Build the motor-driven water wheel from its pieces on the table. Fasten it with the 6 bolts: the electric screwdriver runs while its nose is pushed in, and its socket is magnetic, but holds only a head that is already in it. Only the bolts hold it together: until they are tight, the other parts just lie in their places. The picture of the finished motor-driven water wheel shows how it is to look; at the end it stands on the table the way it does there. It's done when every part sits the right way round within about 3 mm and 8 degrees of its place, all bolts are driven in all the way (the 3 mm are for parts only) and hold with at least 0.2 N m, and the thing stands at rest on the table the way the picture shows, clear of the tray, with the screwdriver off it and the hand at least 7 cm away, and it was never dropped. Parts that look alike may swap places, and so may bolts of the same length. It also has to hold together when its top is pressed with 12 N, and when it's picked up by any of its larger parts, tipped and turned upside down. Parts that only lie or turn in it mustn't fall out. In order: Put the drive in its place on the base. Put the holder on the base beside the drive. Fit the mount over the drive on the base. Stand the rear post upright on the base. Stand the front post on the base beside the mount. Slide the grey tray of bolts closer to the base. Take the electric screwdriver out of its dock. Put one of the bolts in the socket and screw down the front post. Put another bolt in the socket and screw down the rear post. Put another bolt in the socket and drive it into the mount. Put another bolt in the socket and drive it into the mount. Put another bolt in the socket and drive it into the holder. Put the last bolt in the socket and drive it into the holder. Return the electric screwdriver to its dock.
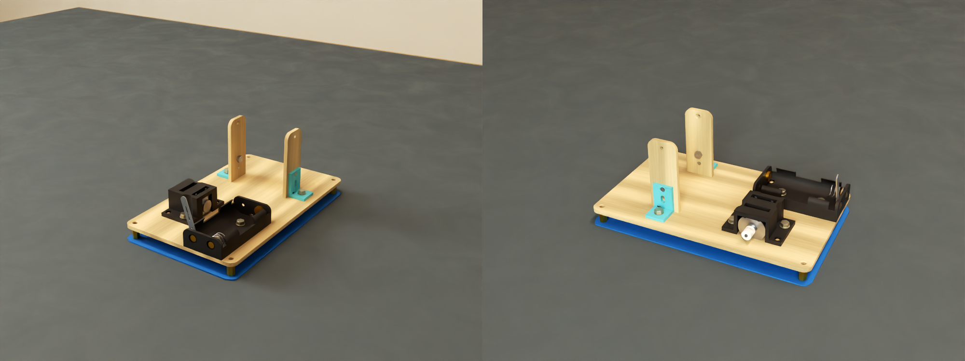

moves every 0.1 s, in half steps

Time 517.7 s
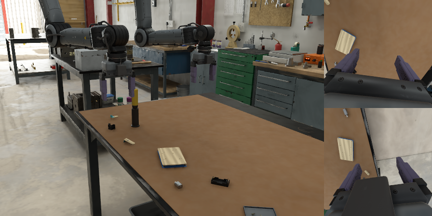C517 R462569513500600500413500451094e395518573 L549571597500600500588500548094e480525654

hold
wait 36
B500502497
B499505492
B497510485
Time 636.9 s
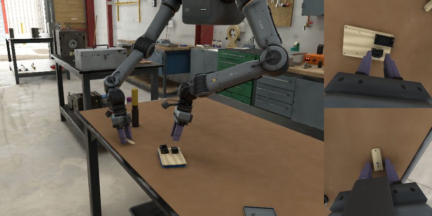C517 R460645589522597488452500412038e479538654 L515627557474597497486499599033e604537525

hold
hold
hold
hold
hold
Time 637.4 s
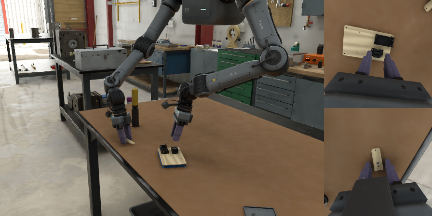C517 R459645590522597488452500412034e479538654 L515627557474597497486499599033e604537525

hold
hold
hold
hold
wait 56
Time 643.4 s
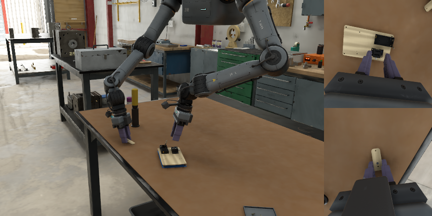C517 R459645590522597488452500412021e479538654 L515627557474597497486499599033e604537525

R500494500 L496498503504496502503
R500486500 L492494510510492503500
R501476498500502500500 L485488519519484506500
R503462495497502501500 L475480529530474512500
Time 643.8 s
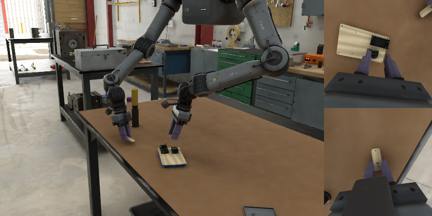C517 R460641589521597488452499412021e478539656 L513625560470595505477488597036e605537526

R509452489489506499500 L466468536539466512500
R519446478477512496500 L462460543548460513500e514512533
R533446470465520497500e548538579 L460452544551460510500
R546448462454528497500 L462446548553462507500
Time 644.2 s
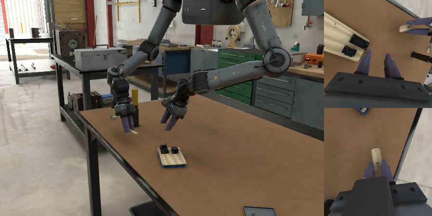C517 R465629583520592466442483421021e484544669 L504615569457586528453453575036e608540532

R551450462444532499500 L461442545557462504500
R546448471442536502500 L461438545559464501500
R543448485442538507500 L462436543557470497500
R539450499441536511500 L463438539552474497500
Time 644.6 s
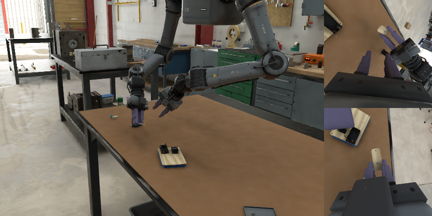C517 R476617578504569428425454452021e505551691 L496601578448569550439429534036e607543537

R532452516441536515500e627496577 L470450529541480495500
R526456531441536520500 L481466522530488496500
R522462542444532522500 L491480511517494498500
R519464549450528525500
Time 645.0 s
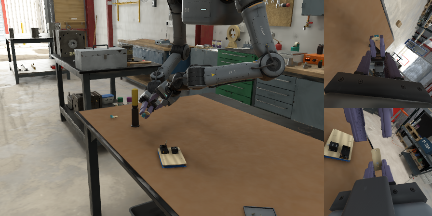C517 R482608585477532408427432495021e529549705 L492594582445560558435426515036e605544540

R513470546461522522500
R510482535472514517500
R505490519485506510500 L498500499
R501496507494502503500
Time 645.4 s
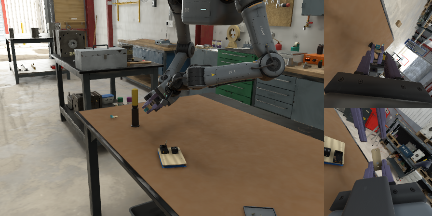C517 R483604591467513407434426513021e537546709 L492594582445560558435426515036e605544540

R499500502
hold
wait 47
L499502502
L495504504
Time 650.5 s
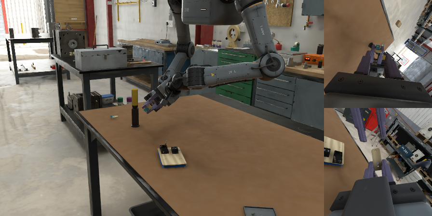C517 R483604591467512407434426514021e537546709 L492595582445560558435426515036e605544540

L491508509500498500500
L488514514
L485520519498500499500
L482520520
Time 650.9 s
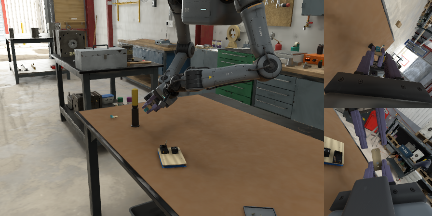C517 R483604591466512407434426514021e537546709 L489598585444560557434426515036e602546542

L484516516
L489514512
L493510508
L495506504
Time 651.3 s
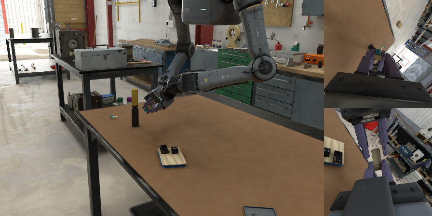C517 R483604591466512407434426514021e537546709 L487601588445561557434426515036e599548544

Le499502511
L499500502
hold
hold
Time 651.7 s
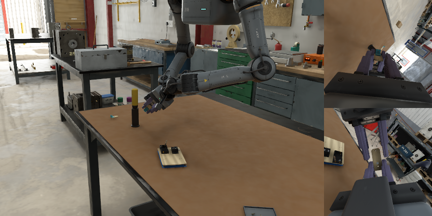C517 R483604591467512407434426514021e537546709 L486601589444561557435426515036e599548546

L501500498501500498477
hold
hold
hold
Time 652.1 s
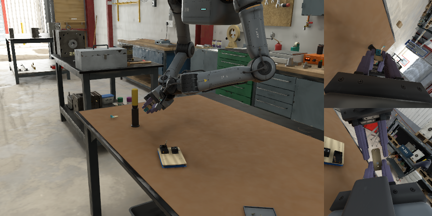C517 R483604591467512407434426514021e537546709 L486601589445561557434426515036e599548546

hold
hold
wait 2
L500500500498500499492
hold
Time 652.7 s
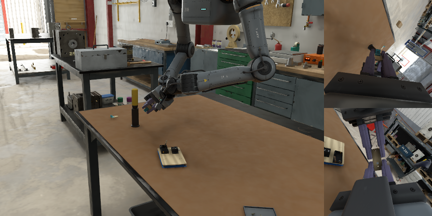C517 R483604591467512407434426514021e537546709 L486601589445561557434426515021e599548546

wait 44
L500502500500500500500
hold
hold
hold
hold
hold
hold
hold
R500500500500500500515
R500500500500500500513
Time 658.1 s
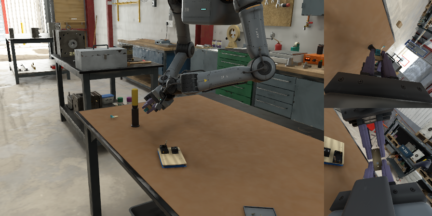C517 R483604591467512407434426514021e537546709 L486601589445561557434426515021e599548546

hold
hold
hold
hold
R502500501 L500498500
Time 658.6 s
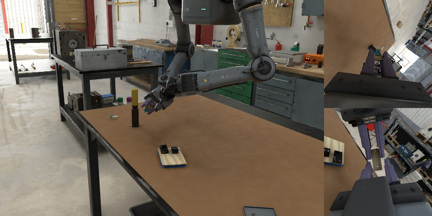C517 R483604591467512407434426514034e537546709 L486601589445561557434426515021e599548546

R503498506 L501496498
R505498512 L504496497
R508498523 L508494493
R512496536 L511490488499500502500
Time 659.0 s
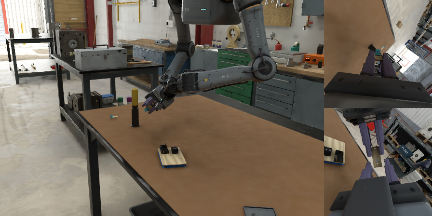C517 R484603594467512407434426514034e538545711 L487600588445561557434426515021e600547545

R514486537501498498500 L514496478492504502500
R509472530505496496500 L518506467483508502500
R498454508509492489500 L521522450469514503500
R488440489514488483500 L526540437457520504500
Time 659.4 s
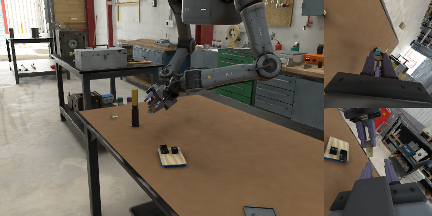C517 R486597600470517406430429509034e539540719 L491602580447568551437428529021e602545540

R472432476521486479500 L525548429450528504500
R463430468526486478500 L526548425444532501500
R448440469529488480500 L525546422444534499500e494484462
R436456479535490483500 L526542421446536495500
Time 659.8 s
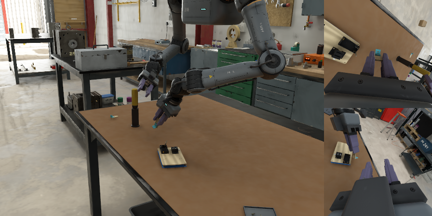C517 R478583594484539409420441489034e527541722 L497612564456584532450448569021e602541530

R425478491539494487500e392516468 L526538421448538494500
R412502502542498494500 L525534418450540491500
R410526510539504499500 L527532421454538488500
R410544514537510502500 L524530428459536487500
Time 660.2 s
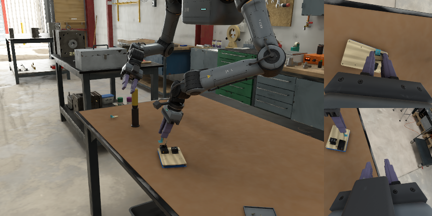C517 R459583594487565425417451472034e504544714 L502620546468594509473482594021e599536522

R417558518534514505500 L520536447468528487500
R420564520530514508500 L512538466480518491500
R425570525527516508500 L506538485490508497500
R429572529525518509500 L500536496
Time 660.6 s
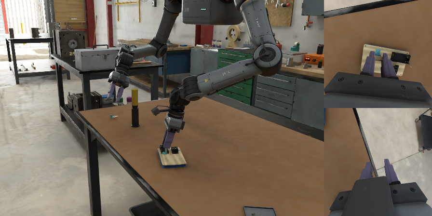C517 R441597598476580445416454470034e495544706 L505628538475597497487500599021e595535519

R432574531523520508500 L500526500500500500500
R433574534522520510500 L501514503
R440568531520520509500 L499506502
R451560527518518508500
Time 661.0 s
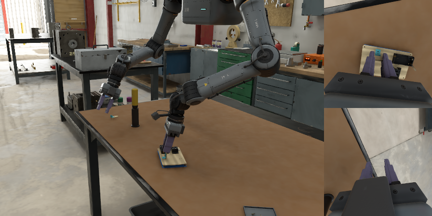C517 R426613605464586463415454474034e491544701 L505632538475597497487500599021e594536520

R463546521512512507500
R476530514506508506500
R489514508
R498504504502502501500
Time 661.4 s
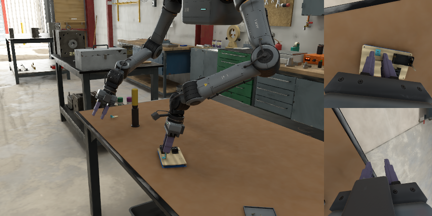C517 R421620609459587471415452477034e488544698 L505632538475597497487500599021e594536520

hold
hold
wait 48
L501500498
L503502499
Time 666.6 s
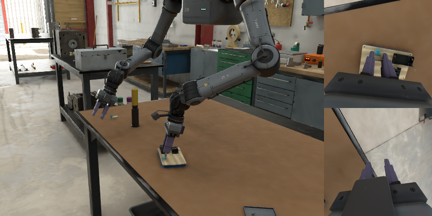C517 R421620609459587472415452477034e488544698 L505632538475597497487500599021e594536520

L503504499
L502506501e502506508
L500508500
L502508501
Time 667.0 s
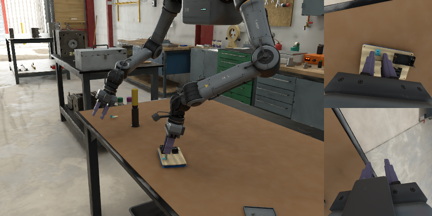C517 R421620609459587472415452477034e488544698 L506634538475597497487500599021e595537521

L500504500
L500504500
hold
hold
hold
hold
R500500500
hold
hold
hold
hold
hold
hold
R500500500
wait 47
L500504500500500500515
L500504500500500500510
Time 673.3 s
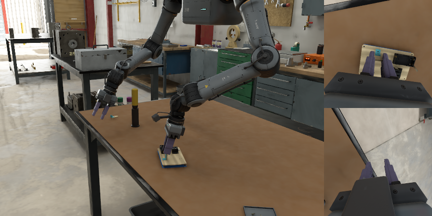C517 R421620609459587472415452477034e488544698 L506634538475597497487500599021e595537521

hold
hold
hold
L500500500
R500500500500500500484
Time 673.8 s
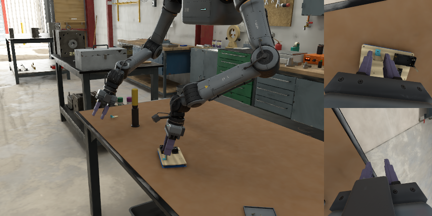C517 R421620609459587472415452477034e488544698 L506635538475597497487500599031e594537521

R501502507503496499500 L501494498
R503504520505492498500 L502488501
R506510542509486496500 L504478502
R510516565515480494500 L507468504
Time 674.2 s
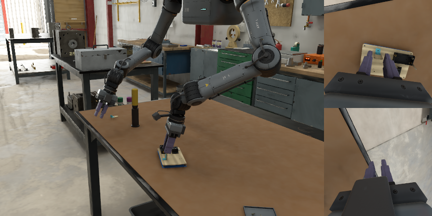C517 R421621614462588473416455470018e488543701 L506632538475597497487500599031e596536521

R514518583519472495500 L508460502
R515518593520468493500 L507458499
R516520600521466491500 L504466500
R514516599520464488500 L504478500
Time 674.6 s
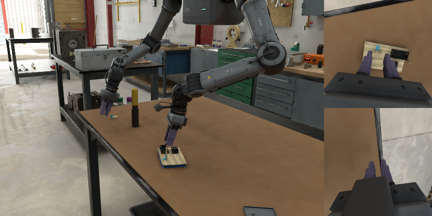C517 R425625634472594479424465445018e486538712 L508623538474597497487500599031e598534518

R514512599520464488500 L503490499
R513510601517464489500
R517508601516464488500
R519504602517464486500
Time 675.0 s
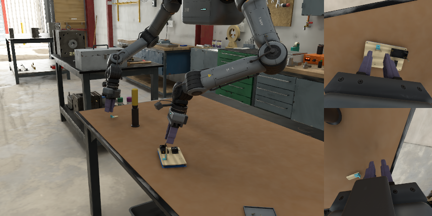C517 R428628657485598486440480422018e482530722 L508622538475597497487500599031e599533518

R516502596514466487500
R513502585511470488500
R510502565508476490500
R507500541506484494500
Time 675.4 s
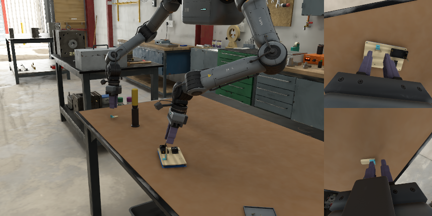C517 R431628675496600492459492409018e480523728 L508622538475597497487500599031e599533518

R505500521504492497500
R501500507501498498500
hold
hold
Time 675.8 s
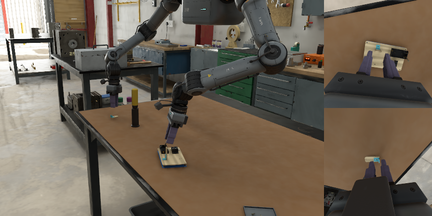C517 R432628678498600494462494408018e479522729 L508622538475597497487500599031e599533518

hold
hold
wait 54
R497506501500504500500
R492514502500510500500
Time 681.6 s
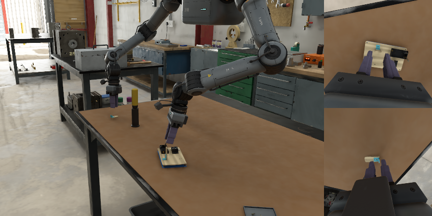C517 R431629678498600494460494409018e479522729 L508622538475597497487500599031e599533518

R485524503502516501500
R479536505502522501500
R483544502500518500500
R491546500500510500500
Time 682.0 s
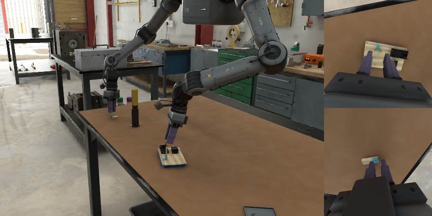C517 R427637679497600495448494415018e479526723 L508622538475597497487500599031e599533518

R496538500
R497528501
R498520499
R498512499
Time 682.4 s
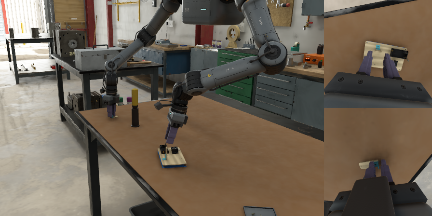C517 R427643679497600495447494415018e478529719 L508622538475597497487500599031e599533518

hold
hold
R500500500500500500482
hold
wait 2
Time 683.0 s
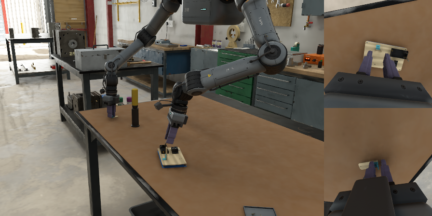C517 R427643679497600495447494415013e478530718 L508622538475597497487500599031e599533518

hold
hold
hold
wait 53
R500498500 L499498502500498500486
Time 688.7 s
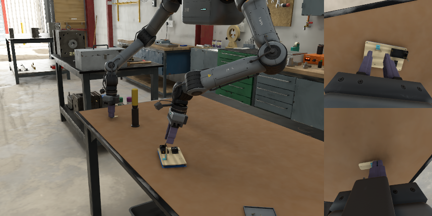C517 R427643679497600495447494415002e478530718 L508622538475597497487500599031e599533518

R500492500 L497496505503492504500
R500484500 L495494509506482506500
R502468496500502500500e506492517 L492488514512468511500
R501452489497504501500 L486482522518456517500
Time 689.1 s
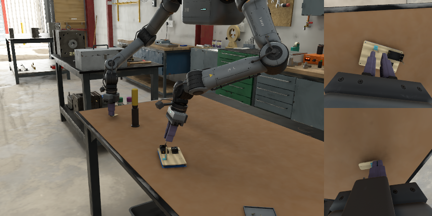C517 R427639678497600495447494415002e479529721 L507620540470595498473494596017e601534519

R504446472493506501500 L485478526523448520500e538508530
R507446449487512502500 L482476529527442522500
R510446428482518504500 L483474527528442520500
R509446414477520504500 L485474526530444521500
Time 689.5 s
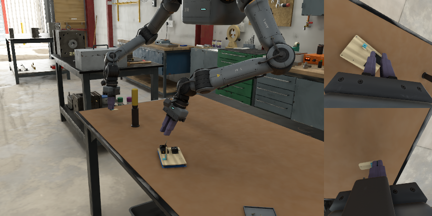C517 R428629670494599488441487420002e481527725 L504616545458591500442473577017e609536526

R511446406474520502500 L485474526534444521500
R516446401472522501500 L485474526535446519500
R521444400471522498500 L485472526537448520500
R525442402470522497500e526524489 L485470528539450520500e533510557
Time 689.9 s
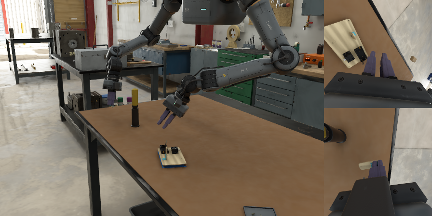C517 R432615646489594468428471437002e485529725 L500609552442582503423444531017e617537536

R529446406469520494500 L485470528542450519500
R532448408466520491500 L485470531545452518500
R535448407466520488500 L485468526545454518500
R539448405465520485500 L485468526546456516500
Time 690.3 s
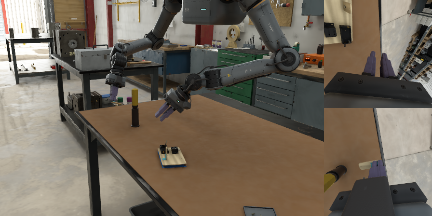C517 R439602625489584448417463458002e491535722 L497602558430571505429432481017e623539549

R543450405464520482500 L487468527549458515500
R544448408463518480500 L487468527552460517500
R551450412463516475500 L487464527552462517500
R556452415463516472500e552534465 L487462527553464516500
